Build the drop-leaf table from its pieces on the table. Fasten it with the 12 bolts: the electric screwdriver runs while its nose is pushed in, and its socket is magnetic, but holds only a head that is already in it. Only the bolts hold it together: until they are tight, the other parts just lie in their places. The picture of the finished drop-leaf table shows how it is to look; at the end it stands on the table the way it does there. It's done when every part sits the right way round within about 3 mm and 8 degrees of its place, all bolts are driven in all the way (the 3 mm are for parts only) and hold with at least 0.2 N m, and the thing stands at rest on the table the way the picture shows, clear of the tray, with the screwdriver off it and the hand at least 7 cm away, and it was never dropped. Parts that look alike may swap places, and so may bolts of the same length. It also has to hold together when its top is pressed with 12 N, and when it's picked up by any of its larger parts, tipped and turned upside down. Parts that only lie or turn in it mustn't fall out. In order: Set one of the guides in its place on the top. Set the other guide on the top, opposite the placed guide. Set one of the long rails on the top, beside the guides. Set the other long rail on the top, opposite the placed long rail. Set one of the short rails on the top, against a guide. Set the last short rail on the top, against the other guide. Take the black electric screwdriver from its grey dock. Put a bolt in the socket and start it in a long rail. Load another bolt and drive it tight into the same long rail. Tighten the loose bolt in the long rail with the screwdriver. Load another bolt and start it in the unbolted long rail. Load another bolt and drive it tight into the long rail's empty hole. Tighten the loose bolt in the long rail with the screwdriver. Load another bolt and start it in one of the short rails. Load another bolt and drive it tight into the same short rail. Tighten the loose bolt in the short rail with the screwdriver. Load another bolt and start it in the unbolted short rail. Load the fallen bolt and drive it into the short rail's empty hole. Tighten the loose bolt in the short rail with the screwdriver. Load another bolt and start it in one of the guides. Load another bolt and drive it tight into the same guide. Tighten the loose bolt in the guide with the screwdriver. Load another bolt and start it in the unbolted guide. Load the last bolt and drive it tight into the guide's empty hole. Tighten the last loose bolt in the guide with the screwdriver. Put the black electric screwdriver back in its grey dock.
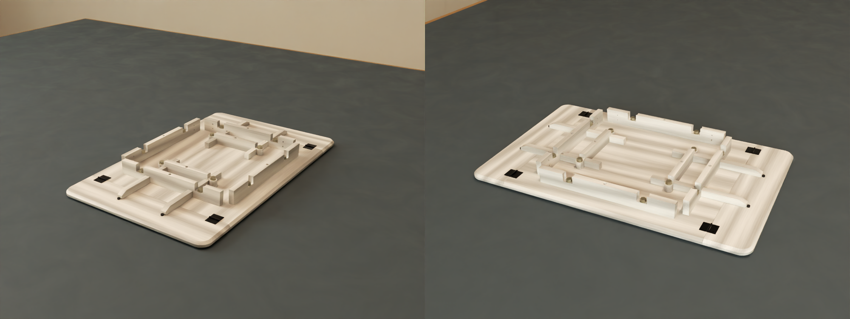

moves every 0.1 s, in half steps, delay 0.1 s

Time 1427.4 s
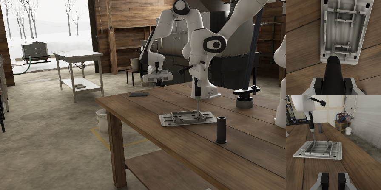C514 R525589689512513402401500488014e571477760 L571583608495600499489500599032e670469581

hold
L500502500
L500504500
L500506500
L500508500
L500508500
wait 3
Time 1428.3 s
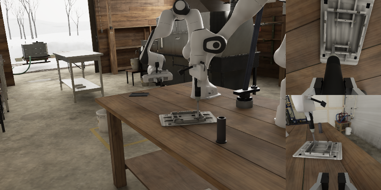C514 R525589689512513402401500488014e571477760 L571583608495600499489500599032e669469581

L500508500
hold
hold
hold
hold
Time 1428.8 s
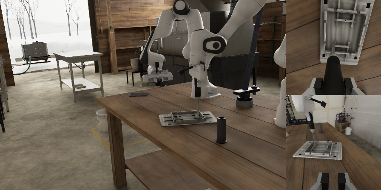C514 R525589689512513402401500488014e571477760 L571583609496600499489500599032e669469581

hold
hold
hold
hold
hold
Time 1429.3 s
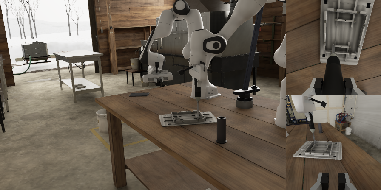C514 R525589689512513402401500488014e571477760 L571583608496600499489500599032e669469581

L501508498
hold
hold
L502506501
hold
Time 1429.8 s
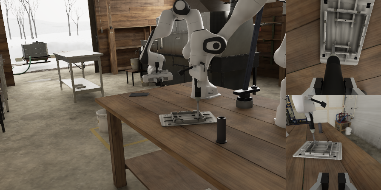C514 R525589689512513402401500488014e571477760 L571584608496600499489500599032e669469581

hold
L500506500
hold
hold
hold
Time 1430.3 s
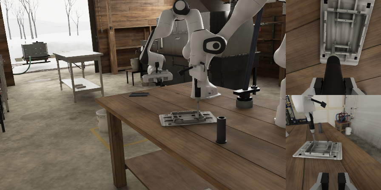C514 R525589689512513402401500488014e571477760 L571584608495600499489500599032e669469581

L500508500
hold
hold
hold
hold
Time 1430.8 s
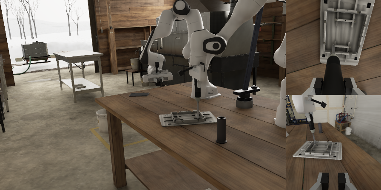C514 R525589689512513402401500488014e571477760 L571584609496600499489500599032e668469581

hold
hold
hold
hold
hold
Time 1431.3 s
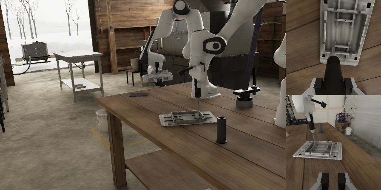C514 R525589689512513402401500488014e571477760 L571584609496600499489500599032e668469581

L501506498
L501508498
hold
L502506501
hold
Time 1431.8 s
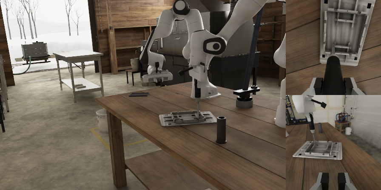C514 R525589689512513402401500488014e571477760 L571584608495600499488500599032e668469581

hold
hold
hold
L503504499
L503500499
L502496501
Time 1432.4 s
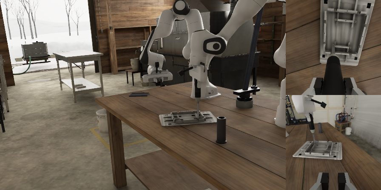C514 R525589689512513402401500488014e571477760 L571584608495600499489500599032e669469581

hold
hold
hold
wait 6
L500500500500498500500
L500500500500496500500
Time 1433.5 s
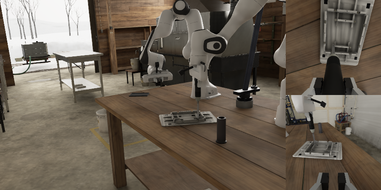C514 R525589689512513402401500488014e571477760 L571584608495600499489500599032e669469581

L500498500500496500500
L500496500500496500500
L500494500500496500500
L498490499501496498500
L497486501
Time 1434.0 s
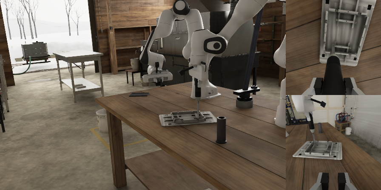C514 R525589689512513402401500488014e571477760 L571584608494600499485500599032e670469581

L499486502
L500488500
L500492500
hold
hold
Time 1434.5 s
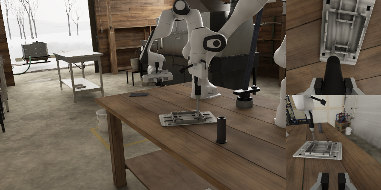C514 R525589689512513402401500488014e571477760 L571581608495600499484500599032e671469582

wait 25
L500496500
L500494500
L499490502
L499488508
L499486521
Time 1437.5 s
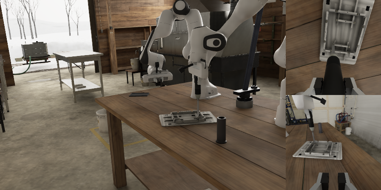C514 R525589689512513402401500488014e571477760 L571580609495600499484500599032e672469582

L499488536498502499500
L501490549497504501500
L498496557499506502500
L497502559502506501500
L497508548
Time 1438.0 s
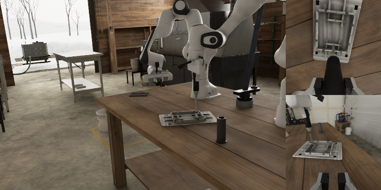C514 R525589689512513402401500488014e571477760 L571578620495600498487501599032e671469583

L499508536500502500500
L499508519500502500500
L499506508
hold
hold
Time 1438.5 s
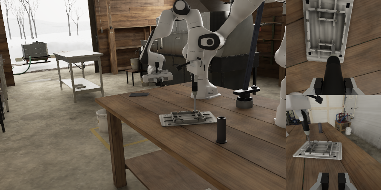C514 R525589689512513402401500488014e571477760 L570580627495600499489501599032e666470584

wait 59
L500502500
L502504501
L502504501
hold
hold
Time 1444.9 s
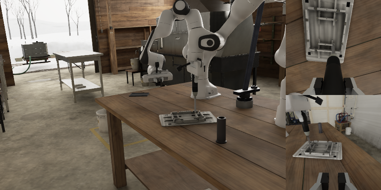C514 R525589689512513402401500488014e571477760 L571581627495600499489501599032e665470584

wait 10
L500500500
L500504500
L500508500
L498506499
L500504500
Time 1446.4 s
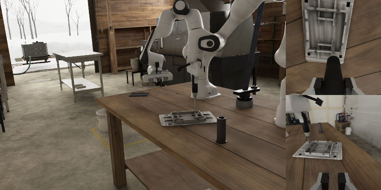C514 R525589689512513402401500488014e571477760 L570582627495600499489501599032e665470584

L500508500
hold
hold
hold
hold
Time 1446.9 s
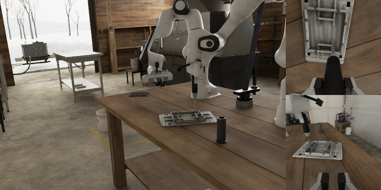C514 R525589689512513402401500488014e571477760 L570582627495600498489501599032e664470584

hold
L502502501
L502500501
hold
hold
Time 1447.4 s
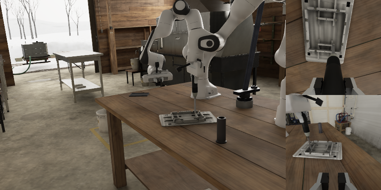C514 R525589689512513402401500488014e571477760 L570582627495600498489501599032e664470584

hold
hold
L500498500
hold
hold
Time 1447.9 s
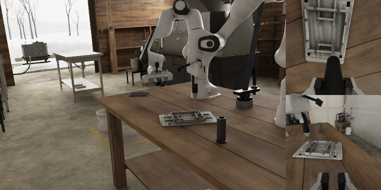C514 R525589689512513402401500488014e571477760 L571582627495600498489501599032e664470584

hold
L500500500
L500502500
L500506500
L500508500
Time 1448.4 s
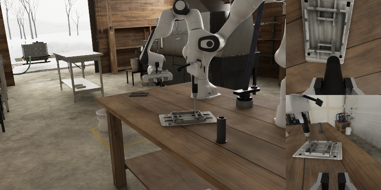C514 R525589689512513402401500488014e571477760 L571582627495600498489501599032e664470584

L500508500
hold
L501508498
hold
hold
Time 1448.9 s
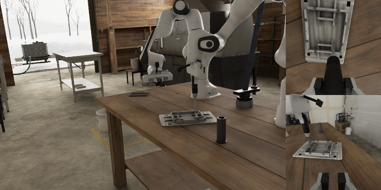C514 R525589689512513402401500488014e571477760 L570583627495600498489501599032e664470584

hold
hold
hold
L500508500
hold
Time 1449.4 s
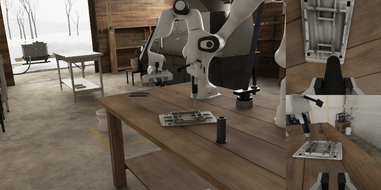C514 R525589689512513402401500488014e571477760 L570583627495600499489501599032e664470584

hold
hold
hold
L500508500
hold
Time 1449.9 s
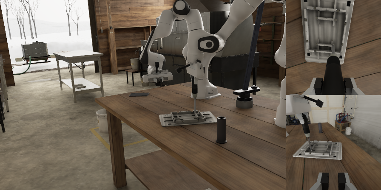C514 R525589689512513402401500488014e571477760 L570583627495600498489501599032e663470584

hold
hold
L503508499
hold
hold
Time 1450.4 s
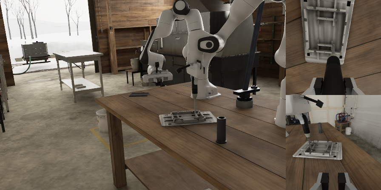C514 R525589689512513402401500488014e571477760 L570584627495600498489501599032e663470583

L500506500
hold
hold
hold
hold
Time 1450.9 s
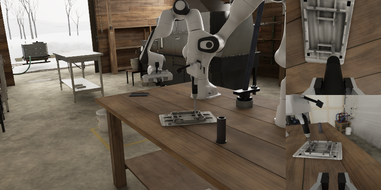C514 R525589689512513402401500488014e571477760 L570584627495600498489501599032e663470583

hold
L503508499
hold
hold
L500506500
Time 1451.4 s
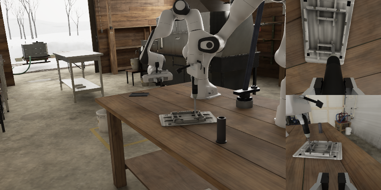C514 R525589689512513402401500488014e571477760 L570584627495600499489501599032e663470584

hold
hold
L501508498
hold
hold
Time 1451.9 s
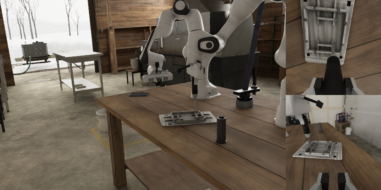C514 R525589689512513402401500488014e571477760 L570584627495600498489501599032e663470583

hold
hold
L502508501
hold
hold
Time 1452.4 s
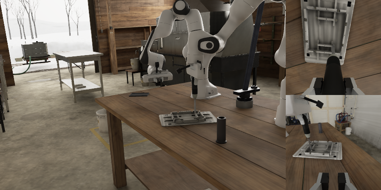C514 R525589689512513402401500488014e571477760 L570584627495600499488501599032e663470583

hold
hold
L502502501
L502498501
L502496501
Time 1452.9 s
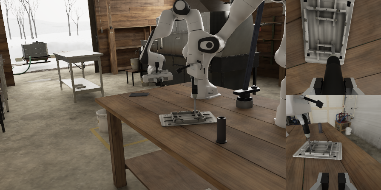C514 R525589689512513402401500488014e571477760 L570584627495600498489501599032e663470583

hold
hold
hold
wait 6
L500498500500498500500
L500498500500496500500
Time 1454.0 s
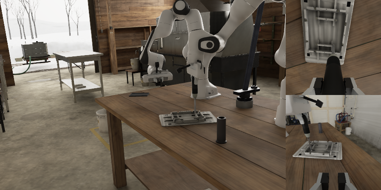C514 R525589689512513402401500488014e571477760 L570584627495600498489501599032e663470584

L500498500501494498500
L500496500
L500492500500496500500
L499488502
L499486502
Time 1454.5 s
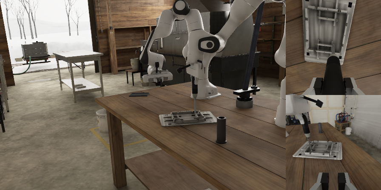C514 R525589689512513402401500488014e571477760 L571583627494600498485501599032e664470584

L500488500
L500488500500498500500
hold
hold
hold
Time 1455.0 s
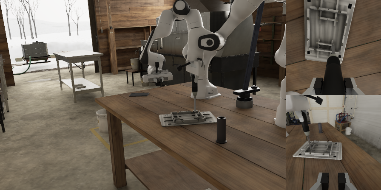C514 R525589689512513402401500488014e571477760 L570581627495600498483501599032e665470584

hold
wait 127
L501494498
L499490497
L500482487
L503476475
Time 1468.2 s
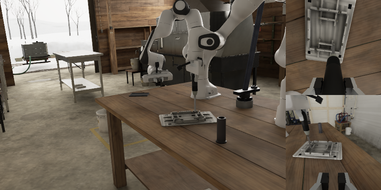C514 R525589689512513402401500488014e571477760 L570580627495600498484501599032e666470584

L504470455500502500500
L506466436
L508466422
L510464416500500500500
L511464412
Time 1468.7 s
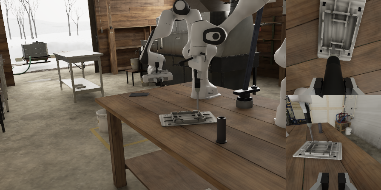C514 R525589689512513402401500488014e571477760 L572572611495600498485501599032e676468582

L511462412500502500500
L512462411
L512460409
L514460409
L515462407498502499500
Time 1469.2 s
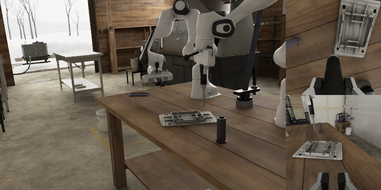C514 R525589689512513402401500488014e571477760 L575562588494600499486500599032e689468581

L513462407
L513464407
L512466409500500500500
L512468409
L513472407499502497500
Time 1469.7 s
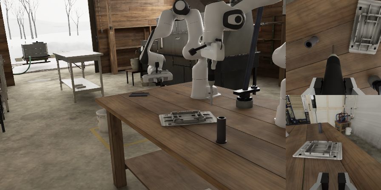C514 R525589689512513402401500488014e571477760 L579553563494600499488500599032e697470580

L511476406
L510484410
L509494418500500500500
L508504439
L504514459
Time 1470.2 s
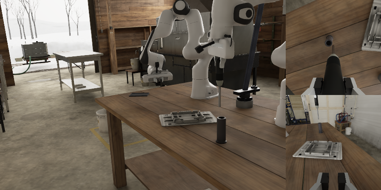C514 R525589689512513402401500488014e571477760 L582549540495600500489500599032e696469578

L501516479
L501514492
L501508498
L500502500
L499498502500502500500
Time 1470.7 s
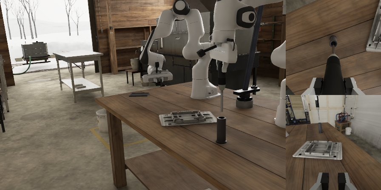C514 R525589689512513402401500488014e571477760 L583553536495600500489500599032e694469577

hold
L500498500
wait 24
L500500500
L500508500499500502500
L502518501
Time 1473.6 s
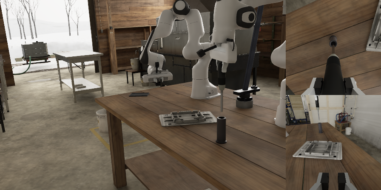C514 R525589689512513402401500488014e571477760 L583553536495600499490500599032e694469577

L502532501499500502500
L502546501499498502500
L501556503499498502500
L501562503499500502500
L502564501
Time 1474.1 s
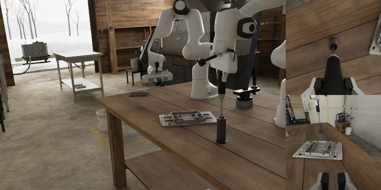C514 R525589689512513402401500488014e571477760 L583564536493600499489500599032e691468576

L502562501
L502558501
L502550501
L503538499
L500526500
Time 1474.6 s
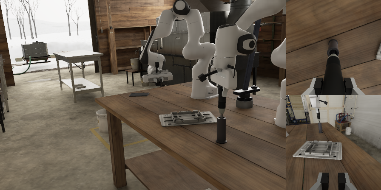C514 R525589689512513402401500488014e571477760 L583580537493600499489501599032e682468573

L500518500
L500510500
hold
hold
hold
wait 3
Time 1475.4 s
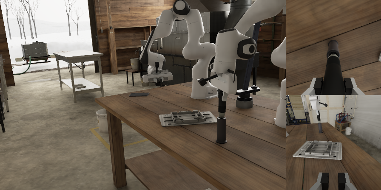C514 R525589689512513402401500488014e571477760 L584583536493600499489501599032e679468572

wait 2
L500500500
L498502499
L498504499
L500504500
L500504500
L500504500
L500502500
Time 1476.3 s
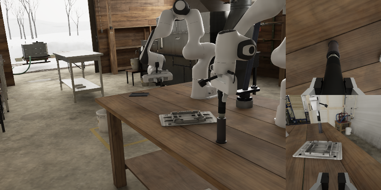C514 R525589689512513402401500488014e571477760 L583585536493600499489501599032e678468571

L500502500
L500504500
L500504500
L500504500
L500504500
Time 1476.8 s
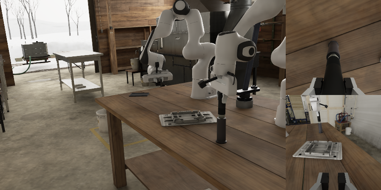C514 R525589689512513402401500488014e571477760 L583586536493600499489501599032e676468571

L500504500
L502504501501500498500
L500498500500500500500
hold
hold
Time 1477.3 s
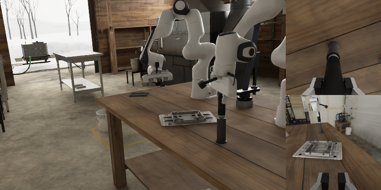C514 R525589689512513402401500488014e571477760 L583587536492600498489501599032e676468571

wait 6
L502500501501500498524
hold
hold
hold
hold
